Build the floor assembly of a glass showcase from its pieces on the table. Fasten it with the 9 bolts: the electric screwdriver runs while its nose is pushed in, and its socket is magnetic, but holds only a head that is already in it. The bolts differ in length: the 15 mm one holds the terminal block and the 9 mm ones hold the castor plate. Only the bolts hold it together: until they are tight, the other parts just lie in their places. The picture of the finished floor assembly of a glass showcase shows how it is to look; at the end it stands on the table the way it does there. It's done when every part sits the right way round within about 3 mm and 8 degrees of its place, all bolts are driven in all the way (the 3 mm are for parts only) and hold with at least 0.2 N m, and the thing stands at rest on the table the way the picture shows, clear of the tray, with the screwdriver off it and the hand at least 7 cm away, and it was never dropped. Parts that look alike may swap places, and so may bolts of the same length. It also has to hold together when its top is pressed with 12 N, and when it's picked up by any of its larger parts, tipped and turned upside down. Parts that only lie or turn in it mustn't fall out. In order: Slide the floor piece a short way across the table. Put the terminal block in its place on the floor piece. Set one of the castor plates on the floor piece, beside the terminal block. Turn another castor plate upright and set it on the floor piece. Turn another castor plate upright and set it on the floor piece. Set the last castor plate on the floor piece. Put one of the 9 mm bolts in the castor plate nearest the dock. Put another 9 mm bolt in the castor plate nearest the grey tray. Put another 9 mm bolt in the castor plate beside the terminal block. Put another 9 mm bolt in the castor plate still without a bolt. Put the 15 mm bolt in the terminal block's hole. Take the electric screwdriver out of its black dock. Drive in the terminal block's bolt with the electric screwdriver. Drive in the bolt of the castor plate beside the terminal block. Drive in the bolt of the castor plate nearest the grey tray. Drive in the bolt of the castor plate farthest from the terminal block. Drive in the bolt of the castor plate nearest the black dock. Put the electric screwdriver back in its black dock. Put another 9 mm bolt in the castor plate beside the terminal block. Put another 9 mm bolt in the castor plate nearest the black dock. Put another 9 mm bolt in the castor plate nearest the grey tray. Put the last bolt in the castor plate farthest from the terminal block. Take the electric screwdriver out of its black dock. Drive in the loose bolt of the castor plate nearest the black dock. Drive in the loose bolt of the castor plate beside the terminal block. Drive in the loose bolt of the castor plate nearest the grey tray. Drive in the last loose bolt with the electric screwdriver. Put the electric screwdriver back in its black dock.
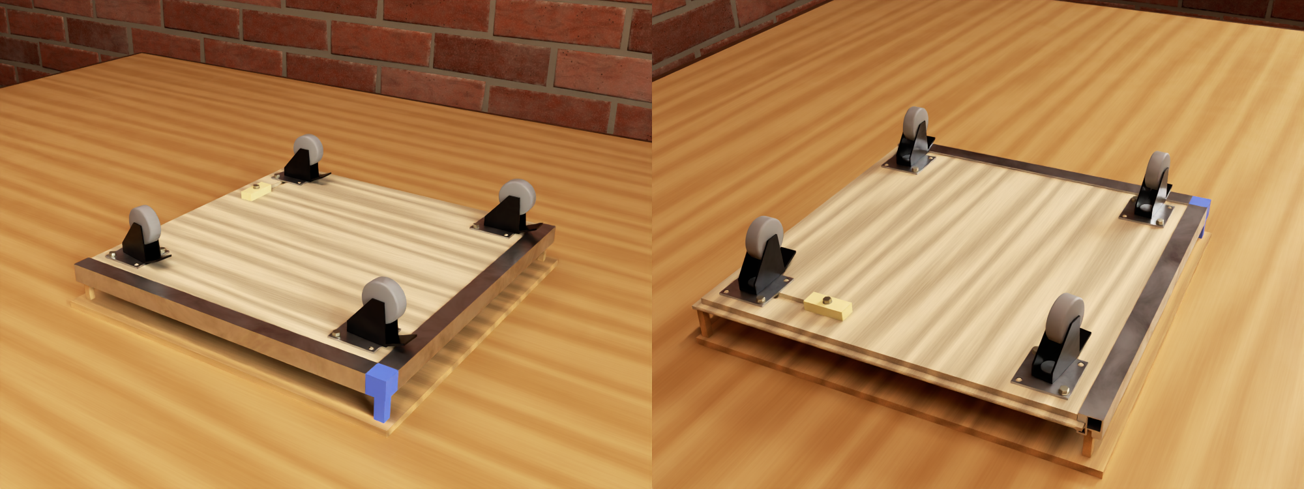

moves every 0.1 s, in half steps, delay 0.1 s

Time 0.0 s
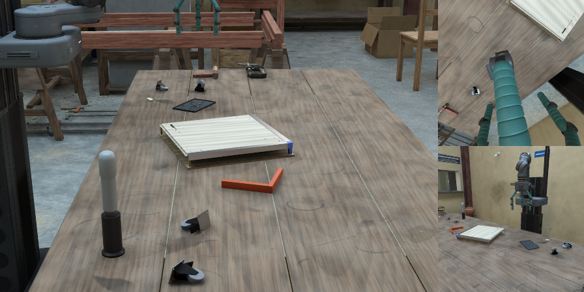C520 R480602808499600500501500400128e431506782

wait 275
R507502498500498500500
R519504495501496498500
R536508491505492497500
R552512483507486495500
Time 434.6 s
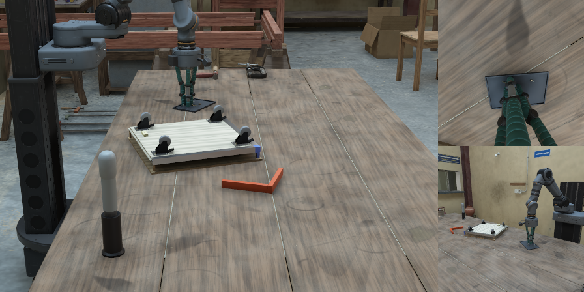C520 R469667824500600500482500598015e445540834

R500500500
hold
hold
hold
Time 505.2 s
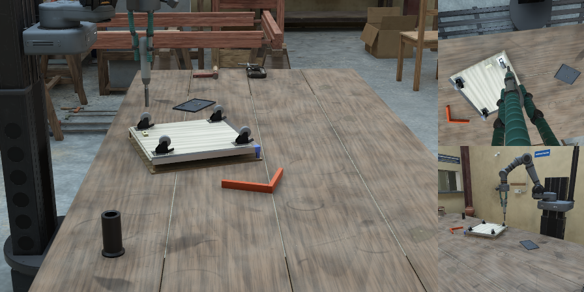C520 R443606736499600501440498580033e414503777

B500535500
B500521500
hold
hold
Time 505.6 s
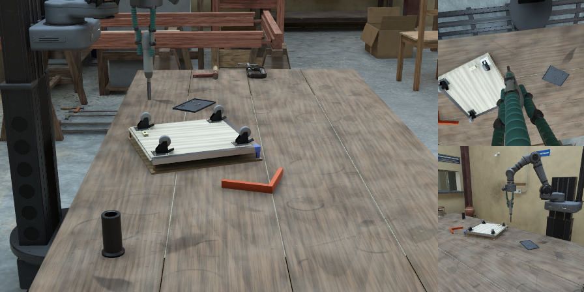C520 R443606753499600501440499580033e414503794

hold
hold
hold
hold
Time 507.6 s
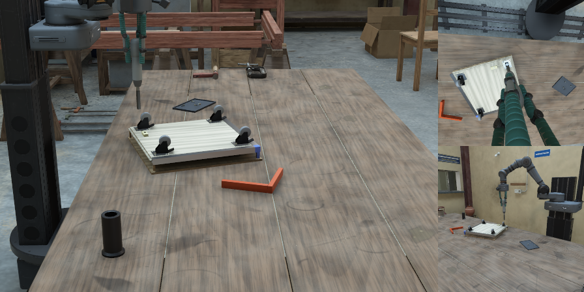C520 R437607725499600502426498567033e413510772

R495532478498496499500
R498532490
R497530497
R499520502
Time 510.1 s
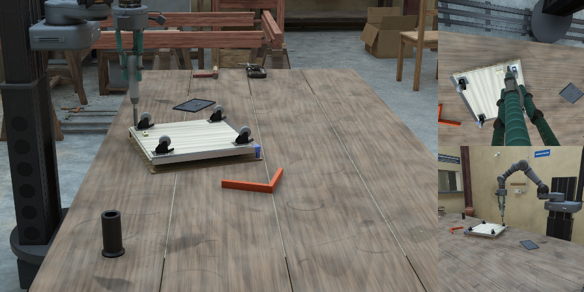C520 R436618719500600501424499565033e414515765

R498500509500510500500
R498502512500510500500
R500502510500510500500
R499500507500508500500
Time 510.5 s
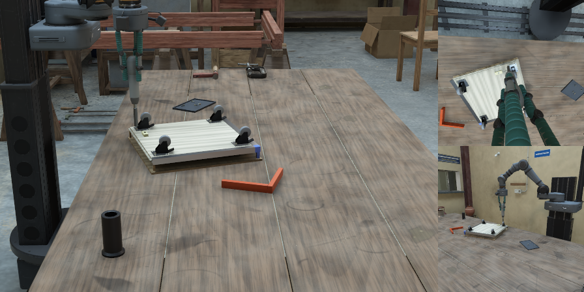C520 R436618721500600501429499570033e414515766

R500500503
R500502500
R502502501
R500502503
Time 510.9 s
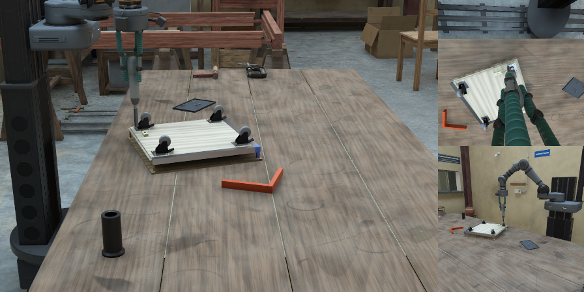C520 R436619721500600501431499573033e414515767

R499504502
R498504499
R500498500
hold
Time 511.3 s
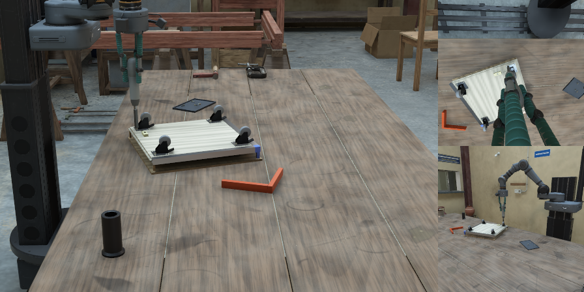C520 R436620722500600501431499573033e414515767

hold
hold
hold
hold
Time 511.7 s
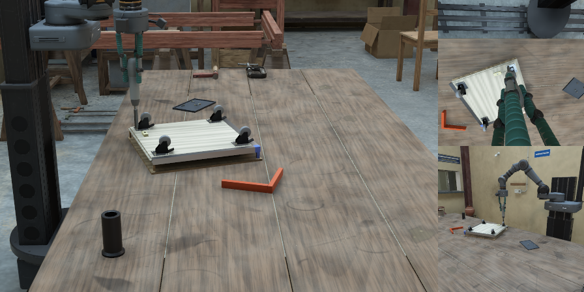C520 R436620722500600501431499573033e414515767

hold
R498498499
R496498499
R494500498
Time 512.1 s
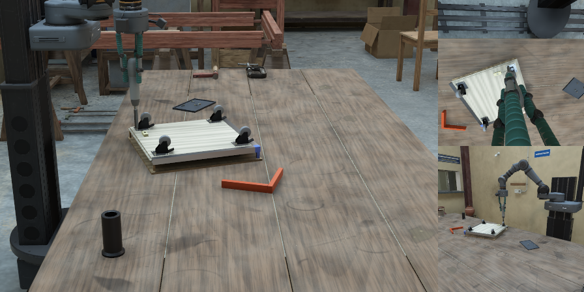C520 R436620722500600501431499573033e414515767

R496500499
hold
R496498502500500503500
R497498500
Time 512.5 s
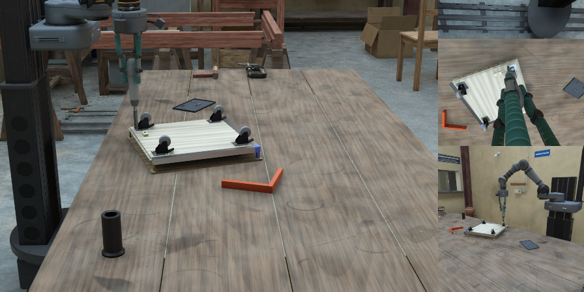C520 R435620721501600501431500573033e414515766

R500498500
R503498500
R504498498
R505498497
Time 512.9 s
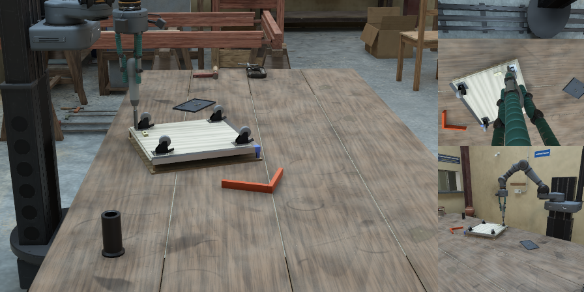C520 R435620721500600501431499573033e414515766

R504498498
hold
R499498502
R497500500
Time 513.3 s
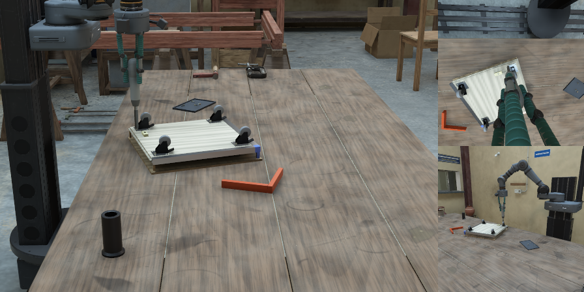C520 R436620721499600501431499573033e415516766

R497500500
hold
hold
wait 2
R500498503500494500500
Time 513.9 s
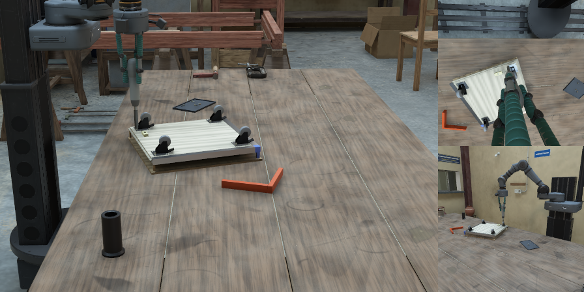C520 R436620721500600501431499573033e414515766

R500500503500490500500
R503500503500488500500
R503498503502488501500
R502500501502488501500
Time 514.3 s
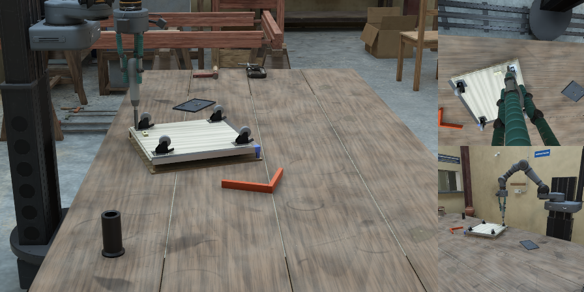C520 R436620721500600501427499568033e414515766

R499500502500488500500
R499498502500488500500
R497498500500488500500
R497500500500488500500
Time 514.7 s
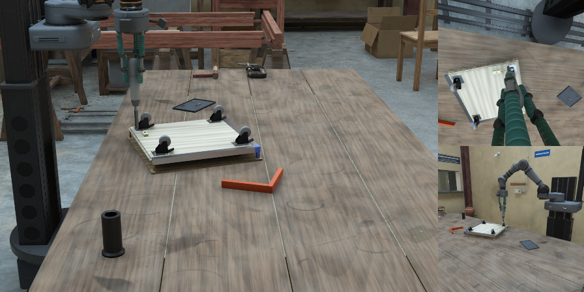C520 R436620721499600501421499562033e414515766

R497500500500488500500
R498500499500488500500
R498498499502488501500
R500498497502488501500
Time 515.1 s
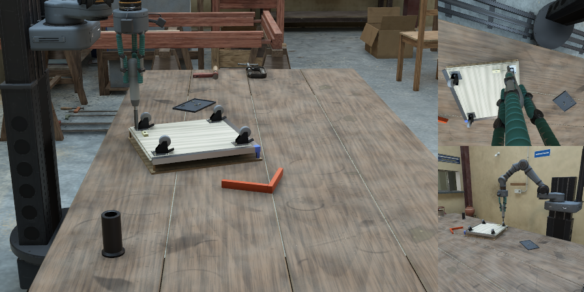C520 R436620721500600500415500553033e414515766

R500500497500488500500
R501500498498488499500
R503500500497488500500
R503500500499488502500
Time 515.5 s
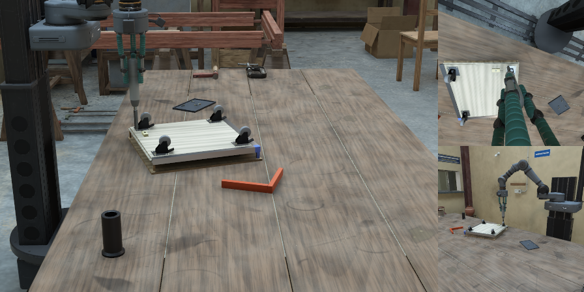C520 R436620721500600501411499545033e414515765

R503500500500488500500
R502498501501488498500
R502498501498488499500
R500498500498488499500
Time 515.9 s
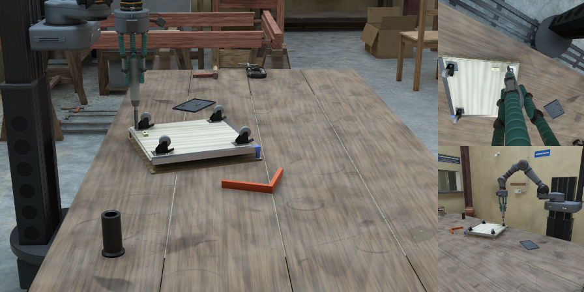C520 R436620721499600501407499536033e414515765

R497498500500490500500
R497500500500490500500
R499500502500488500500
hold
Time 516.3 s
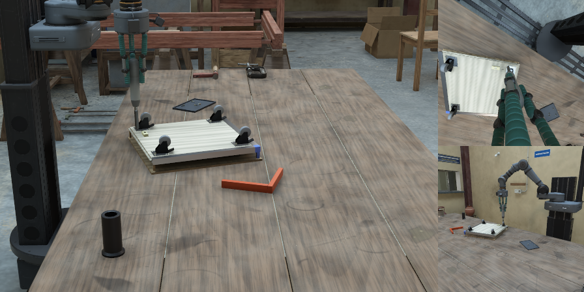C520 R436620721500600500404500528033e414515766

hold
hold
R498498499
Re506506502
hold
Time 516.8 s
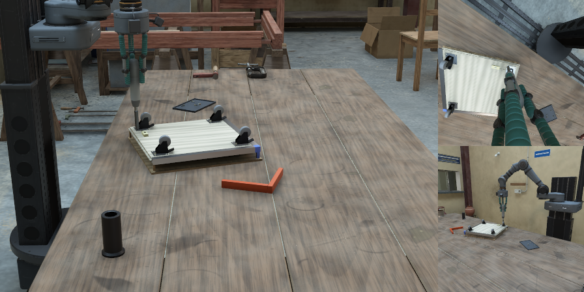C520 R436620721500600500403500525033e414514766

hold
hold
hold
R497498500
